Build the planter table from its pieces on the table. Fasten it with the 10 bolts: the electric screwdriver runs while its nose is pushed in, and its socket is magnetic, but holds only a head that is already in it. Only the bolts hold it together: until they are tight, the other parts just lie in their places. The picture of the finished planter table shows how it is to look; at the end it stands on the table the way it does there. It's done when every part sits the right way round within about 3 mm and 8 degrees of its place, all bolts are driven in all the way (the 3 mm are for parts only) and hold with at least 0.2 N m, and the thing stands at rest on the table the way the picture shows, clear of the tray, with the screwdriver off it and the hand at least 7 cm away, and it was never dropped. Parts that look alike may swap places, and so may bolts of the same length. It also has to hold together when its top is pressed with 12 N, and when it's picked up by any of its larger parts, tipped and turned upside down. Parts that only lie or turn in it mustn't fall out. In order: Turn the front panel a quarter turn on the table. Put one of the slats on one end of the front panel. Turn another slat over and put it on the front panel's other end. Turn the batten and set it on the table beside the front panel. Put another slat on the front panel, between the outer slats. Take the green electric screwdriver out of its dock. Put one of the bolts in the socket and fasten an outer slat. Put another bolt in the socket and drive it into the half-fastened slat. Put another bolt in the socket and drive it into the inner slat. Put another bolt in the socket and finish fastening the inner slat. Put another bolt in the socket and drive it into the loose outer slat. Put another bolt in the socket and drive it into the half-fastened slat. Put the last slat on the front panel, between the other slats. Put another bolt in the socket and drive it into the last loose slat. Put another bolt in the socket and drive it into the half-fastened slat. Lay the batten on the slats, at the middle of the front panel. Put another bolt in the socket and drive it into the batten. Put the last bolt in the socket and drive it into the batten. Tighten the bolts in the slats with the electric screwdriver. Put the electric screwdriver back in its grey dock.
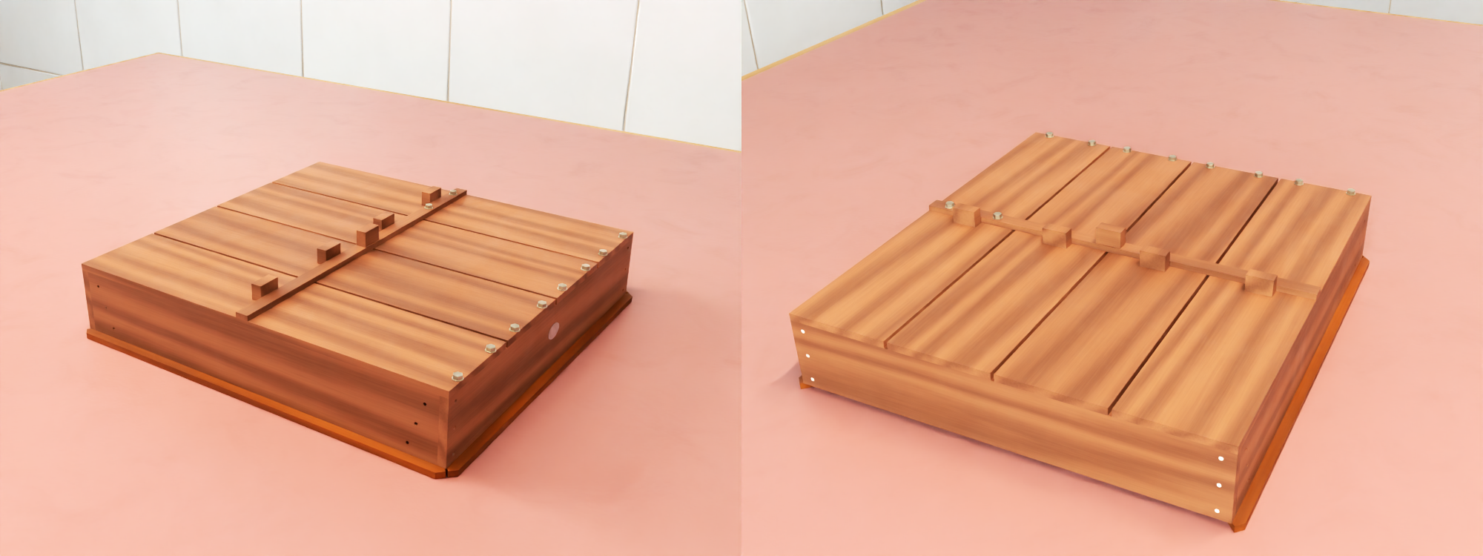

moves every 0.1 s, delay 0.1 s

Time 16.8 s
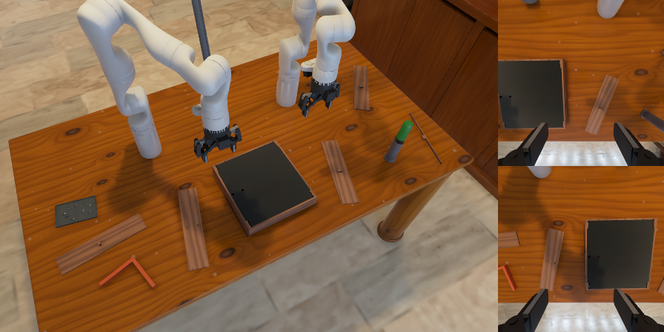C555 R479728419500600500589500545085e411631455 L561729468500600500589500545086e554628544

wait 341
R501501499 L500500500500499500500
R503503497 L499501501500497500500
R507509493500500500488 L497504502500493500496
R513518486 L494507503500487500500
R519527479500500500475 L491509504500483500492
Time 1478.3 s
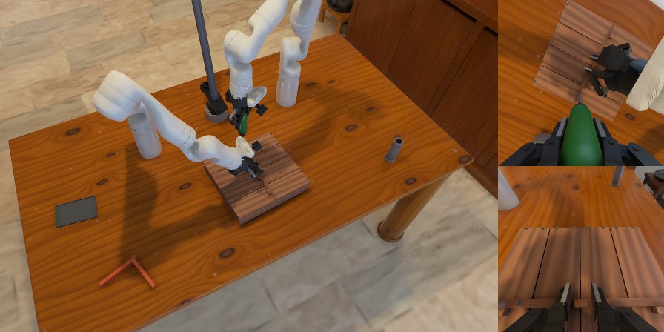C555 R511783447555577532550500413028e421658411 L496744468499600498445498417037e550634519

hold
hold
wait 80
L500500498500500499500
R499500500 L501502495501500498500
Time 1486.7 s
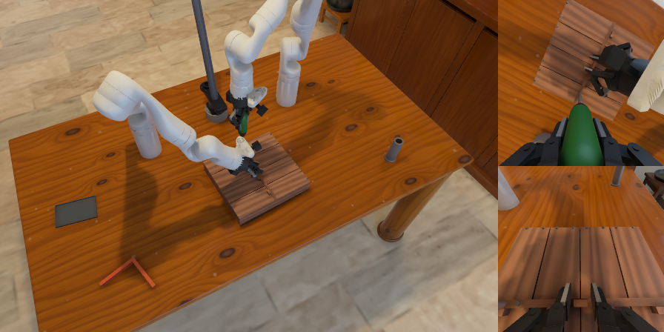C555 R511783447555577532550500413028e421658411 L496744468499600498445498417037e550634519

L501504493501500498500
R499500500 L501505493501500498500
R499500500 L500503495
R499500499 L501502498
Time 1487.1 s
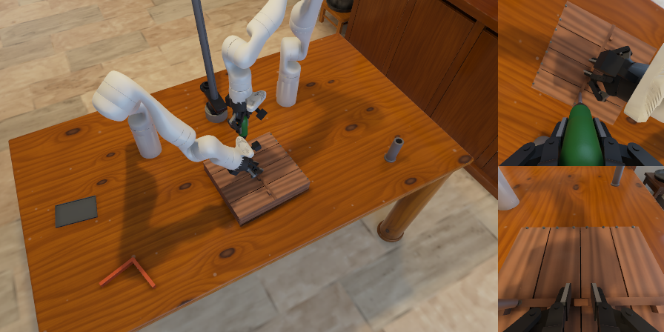C555 R510783447555577532550500413028e421658411 L496746465502600500445501417037e548636515

R499499499 L500501500
R499499499
hold
R499501499
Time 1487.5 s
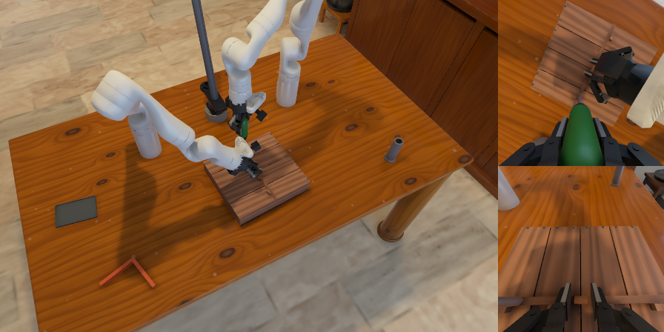C555 R510783447555577532550500413028e420658411 L496747465502600500445501417037e548636514

hold
R499500500
hold
hold
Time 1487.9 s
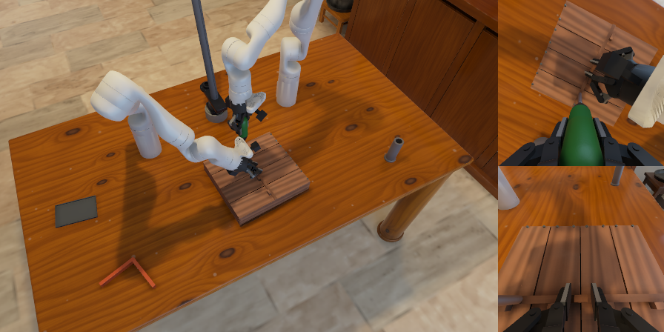C555 R510783446555577532550500413028e420658411 L496747465502600500445501417037e548636514

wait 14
L500500500
L500501500
L500502500
L499501500
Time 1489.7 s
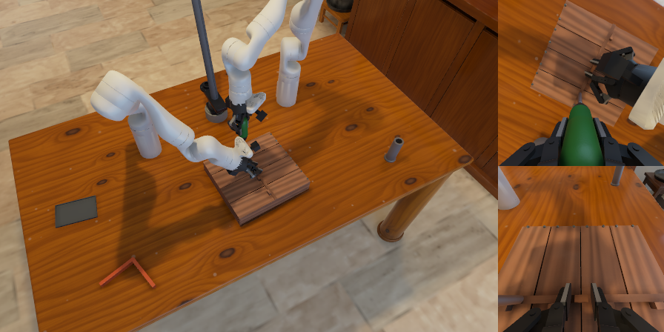C555 R510783446555577532550500413028e420658411 L496747465502600500445501417037e548636513

L499504500e501503494
L500510500
L501511500
L501504499
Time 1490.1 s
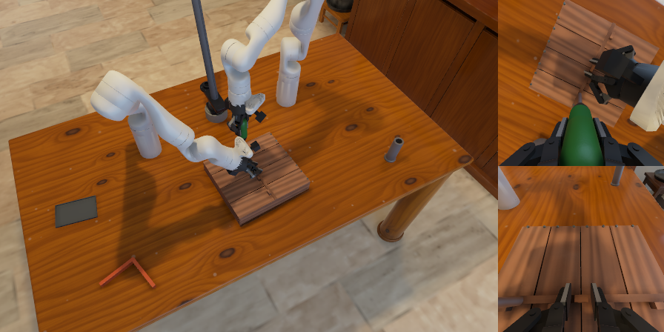C555 R510783446555577532550500413028e420658411 L496748464502600500445501417037e548637512

L502500500
L502498500
L500499499
hold
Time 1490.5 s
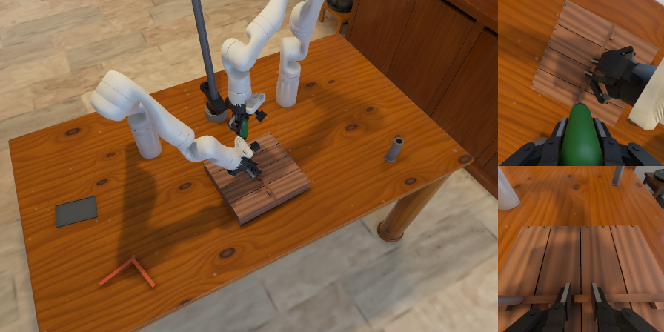C555 R510783446555577532550500413028e420658411 L496748465502600500445501417037e548637512

hold
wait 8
L500500500
L500498500
hold
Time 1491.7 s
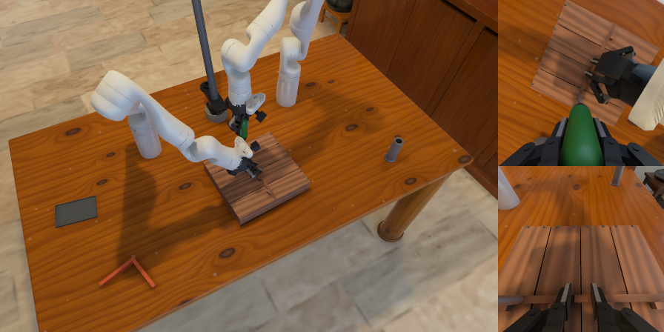C555 R510783446555577532550500413028e420658411 L496748464502600501445502417037e548637512

hold
hold
hold
L500498500
hold
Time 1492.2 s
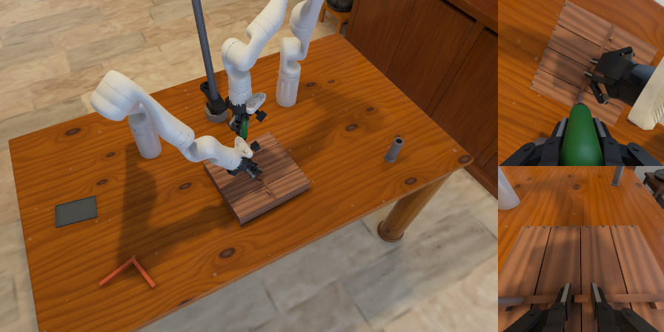C555 R510783446555577532550500413028e420658411 L496747464502600500445501417037e549637513

hold
L500499500
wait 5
L500498500
L500497500
L500495500
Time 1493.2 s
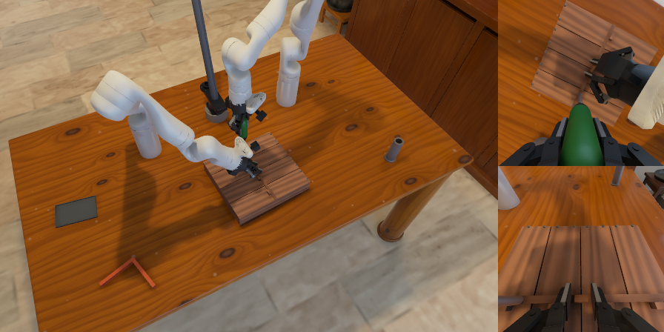C555 R510783446555577532550500413028e420658411 L496747464502600500445501417037e549636513

L500492501
L500490501
L498488503
L497489505499500501500
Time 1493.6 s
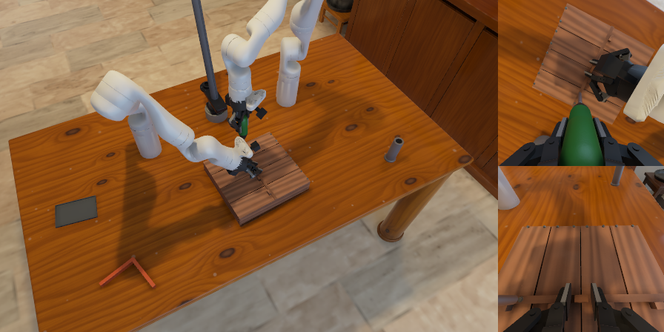C555 R510783446555577532550500413028e420658411 L496744465502600500445501417037e549636514

L496496505499500502500
L498504504499500502500
L499506502
L499503501
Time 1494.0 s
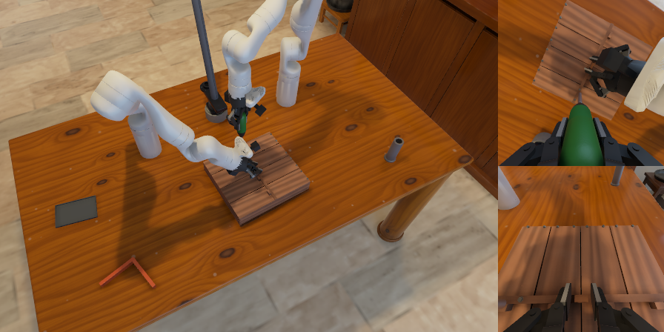C555 R510783446555577532550500413028e420658411 L495744467500600499445499417037e549635517

hold
hold
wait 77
L501500500
L502501498501500499500
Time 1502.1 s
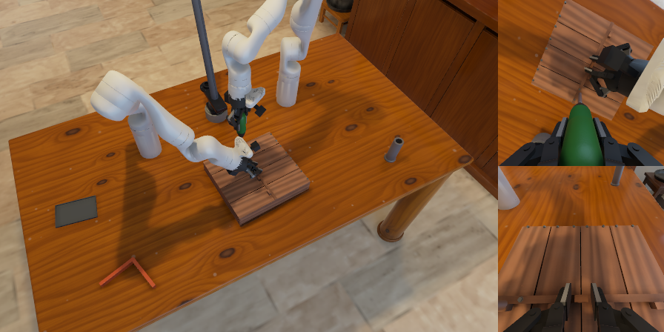C555 R510783446555577532550500413028e420658411 L494744467499600498445498417037e549635517

L503503495501500498500
L503504494501500498500
L502505495501500499500
L502504498
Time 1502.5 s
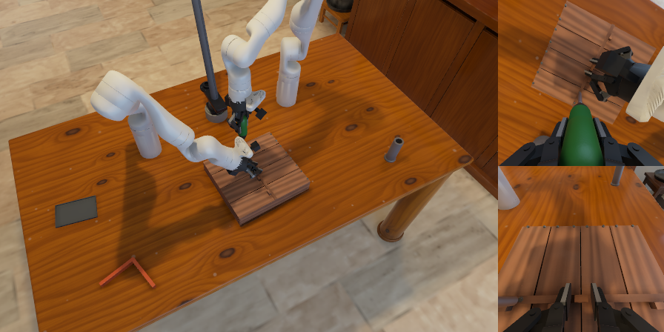C555 R510783446555577532550500413028e420658411 L496746465502600500445501417037e549636514

L501502500
hold
hold
hold
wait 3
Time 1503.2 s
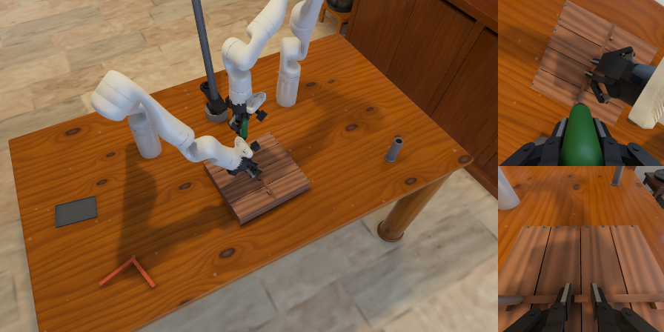C555 R510783446555577532550500413028e420658411 L496747465502600500445501417037e549636513

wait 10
L500500500
L500501500
L500501501
L500501501
L500503501
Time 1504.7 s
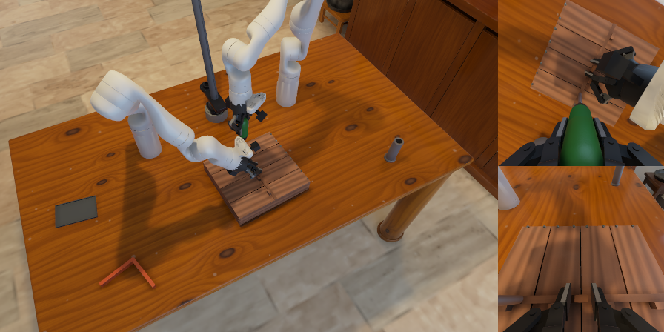C555 R510783446555577532550500413028e420658411 L496747465502600500445501417037e548636513

L500508500
L500511500
L500505500
L501500501
